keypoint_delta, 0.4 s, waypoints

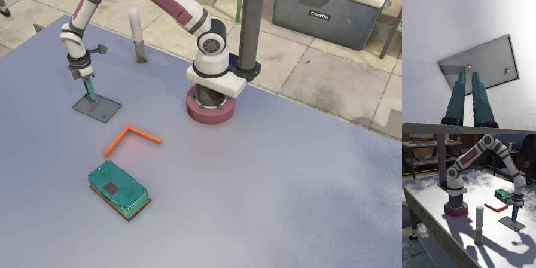R -386 890 917, 0 100 0, 58 0 -82, 10. Camera 936, -1 77 64, 100 1 0

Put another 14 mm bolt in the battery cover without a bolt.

R510532506499500500500500500
